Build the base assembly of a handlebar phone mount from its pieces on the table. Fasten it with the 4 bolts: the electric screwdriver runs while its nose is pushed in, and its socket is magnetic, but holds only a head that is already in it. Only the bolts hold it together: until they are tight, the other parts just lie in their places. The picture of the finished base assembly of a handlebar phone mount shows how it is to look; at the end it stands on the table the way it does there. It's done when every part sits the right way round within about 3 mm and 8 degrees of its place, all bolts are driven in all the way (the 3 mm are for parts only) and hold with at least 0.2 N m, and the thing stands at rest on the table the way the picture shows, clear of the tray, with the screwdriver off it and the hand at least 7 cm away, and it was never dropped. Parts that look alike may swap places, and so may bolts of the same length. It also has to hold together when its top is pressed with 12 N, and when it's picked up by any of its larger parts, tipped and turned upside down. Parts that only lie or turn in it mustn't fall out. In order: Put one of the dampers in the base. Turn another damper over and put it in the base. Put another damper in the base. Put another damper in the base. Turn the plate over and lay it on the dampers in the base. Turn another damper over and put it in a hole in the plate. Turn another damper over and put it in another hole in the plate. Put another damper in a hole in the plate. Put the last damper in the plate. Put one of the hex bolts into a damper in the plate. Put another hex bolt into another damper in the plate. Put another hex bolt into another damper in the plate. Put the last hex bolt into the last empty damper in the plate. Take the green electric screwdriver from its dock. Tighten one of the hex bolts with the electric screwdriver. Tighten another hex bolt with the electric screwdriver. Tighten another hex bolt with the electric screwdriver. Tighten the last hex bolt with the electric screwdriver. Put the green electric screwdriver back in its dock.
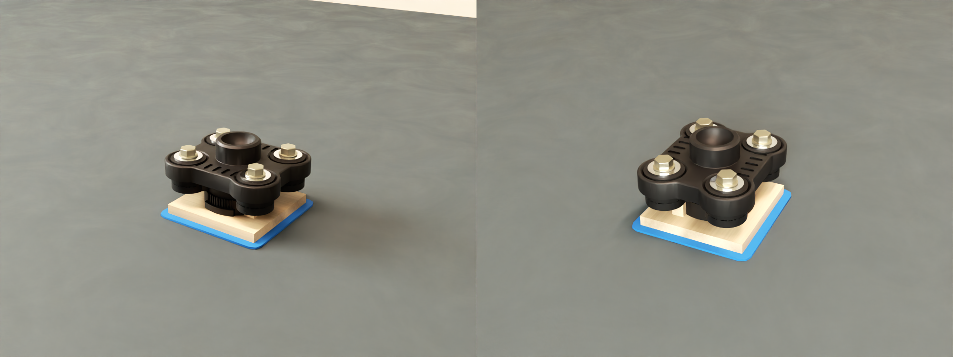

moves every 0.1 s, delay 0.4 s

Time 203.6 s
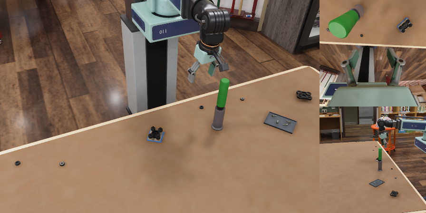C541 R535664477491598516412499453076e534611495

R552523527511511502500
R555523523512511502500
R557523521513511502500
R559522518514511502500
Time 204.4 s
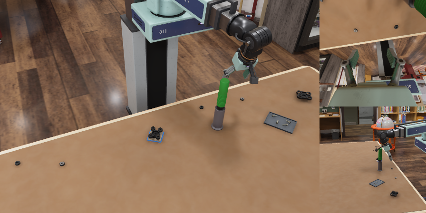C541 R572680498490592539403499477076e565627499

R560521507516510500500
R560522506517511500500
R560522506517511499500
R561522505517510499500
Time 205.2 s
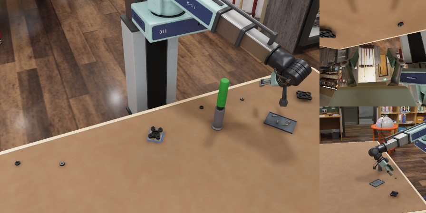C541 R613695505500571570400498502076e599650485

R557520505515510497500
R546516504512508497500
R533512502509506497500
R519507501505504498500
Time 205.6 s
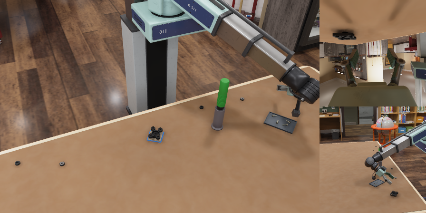C541 R634703507510556583401498513076e614664479

hold
hold
hold
hold
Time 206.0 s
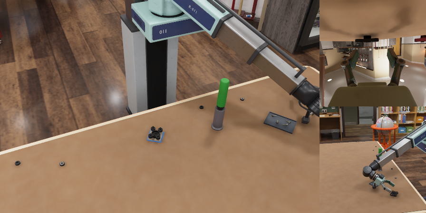C541 R651709509520542589403498523076e625677477

hold
hold
hold
hold
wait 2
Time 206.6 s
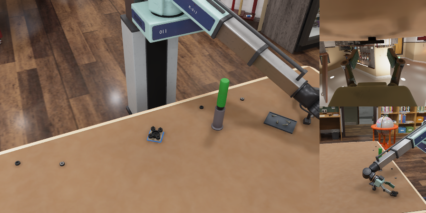C541 R653710509522540589403499524076e626678476

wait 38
R500503500
R501507500
R501511500
R501513500500499500500
R500512500
R500510500
R500507501
hold
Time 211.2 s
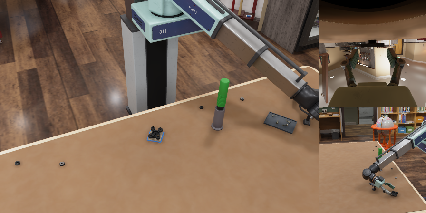C541 R653712509522540589403499524076e626680476

R500502500
R500500500500500500481
hold
R500500500
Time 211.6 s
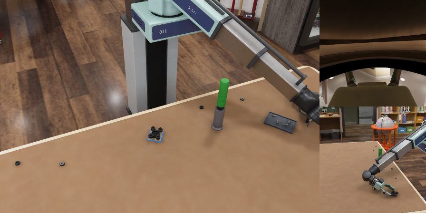C541 R653716510521540589403499524076e627683476

hold
hold
hold
hold
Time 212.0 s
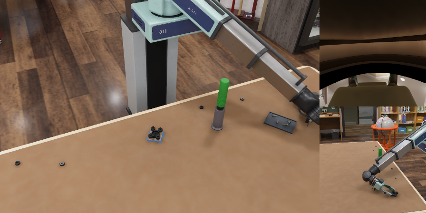C541 R653716509521540589403499524061e627684476

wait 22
R500499500
R500494500496500501500
R499487500492500502500
R498473499489500503500
R495463497489501503500
R484466486488505503500
R471478474487510503500
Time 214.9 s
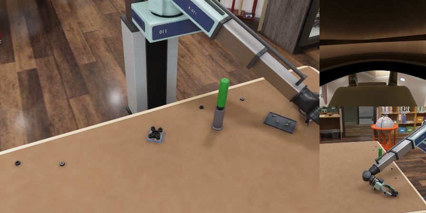C541 R653716509521540589403498524062e627683476

R461489464486513504500
R456494460485514505500
R454498459485514506500
R453499458485515507500
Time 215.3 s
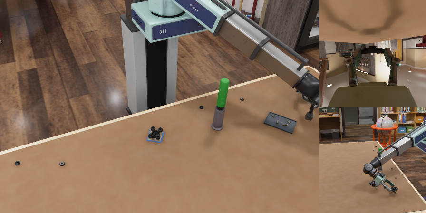C541 R651705508521553582403498525062e624667479

R454500457486515508500
R454501457486515508500
R454501458486514509500
R454501459486514509500
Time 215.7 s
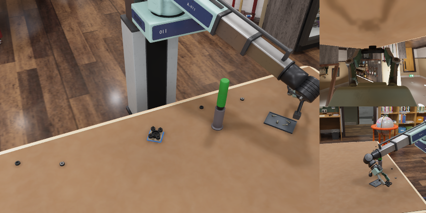C541 R637701495530568567409499541062e606657476

R453500459487515510500
R453500460488515511500
R452500461488515512500
R452500463488515512500
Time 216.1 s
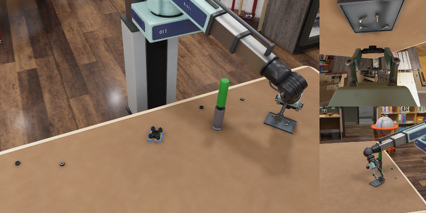C541 R620701481533581549418499557062e589651473

R452501465488515512500
R451501467489515513500
R449501468490515514500
R447502470491515514500
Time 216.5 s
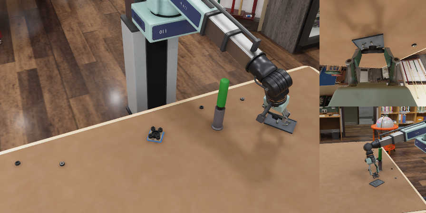C541 R604701467529591530430499571062e576645471

R445502473491515515500
R443503477492515515500
R441502481493515515500
R440502484494515515500
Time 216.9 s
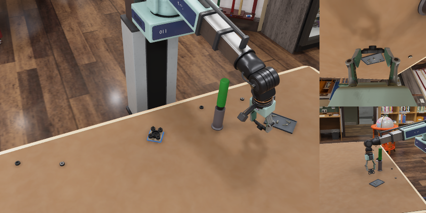C541 R587701456519597513444500583062e566642470

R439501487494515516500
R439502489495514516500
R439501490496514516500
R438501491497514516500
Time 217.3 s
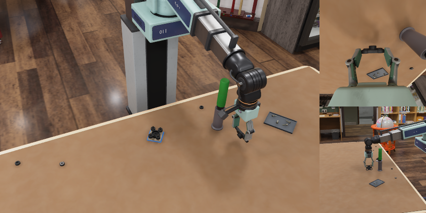C541 R567701448504600501460500592062e557641468

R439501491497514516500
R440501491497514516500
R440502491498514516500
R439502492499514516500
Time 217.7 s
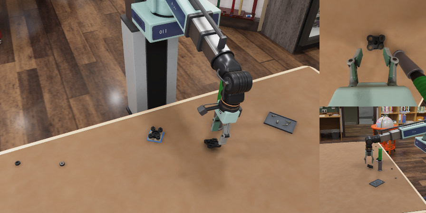C541 R546701444485599496476500597057e548642468

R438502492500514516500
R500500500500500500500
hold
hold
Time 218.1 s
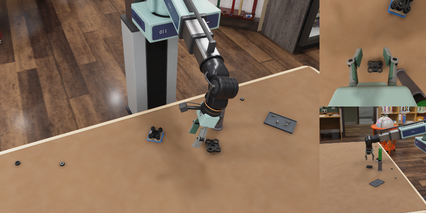C541 R526702441467594497493501600057e539645465

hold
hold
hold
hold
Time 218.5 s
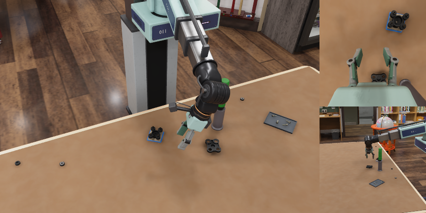C541 R519702440461592498499501600057e535646463

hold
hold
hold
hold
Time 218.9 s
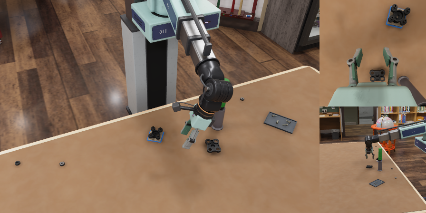C541 R520702440462592498497501600057e536645463

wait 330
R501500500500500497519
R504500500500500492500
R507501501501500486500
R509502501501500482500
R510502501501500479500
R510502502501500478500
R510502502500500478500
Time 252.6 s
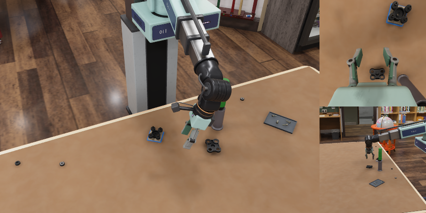C541 R521702440467594498497501600064e535645463

R510503502500500478500
R511503501501499478500
R510503501501499478500
R510502501501500478500
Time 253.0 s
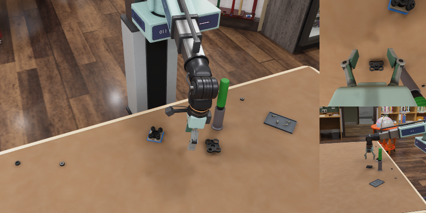C541 R524703441491600500498500600076e527643464

R510502502501500478500
R510503502501500478500
R510503502501500478500
R510503502501500478500
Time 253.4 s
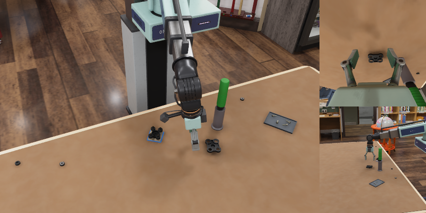C541 R527704441518598500497500600076e517644464

R510503502501500478500
R510504502501500478500
R509504502501500478500
R509504502501500478500
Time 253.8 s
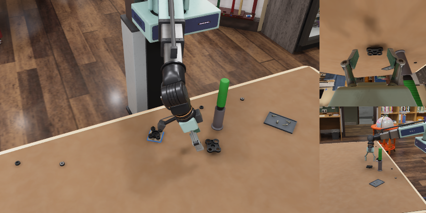C541 R531705442543590502497500600076e508648464

R509503501501500478500
R510503502501500478500
R510504502501500478500
R510504502501500479500
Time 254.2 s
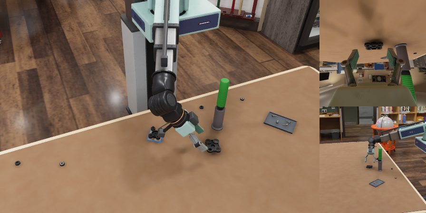C541 R534707443566575503497499600076e500656464

R509504501501500480500
R507503501500500484500
hold
hold
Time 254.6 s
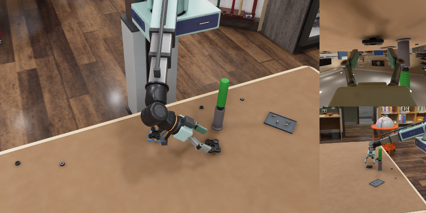C541 R537709443583555503497499600076e494667463

hold
hold
hold
hold
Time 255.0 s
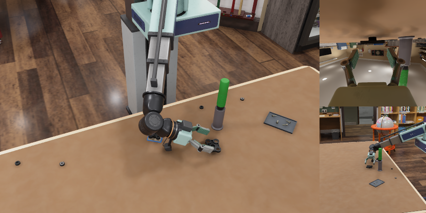C541 R540710444591540503497499600076e492676463

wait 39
R501502500
R501506500
R501511500
R501514500501499500500
R500513500
R500511500
R499508500
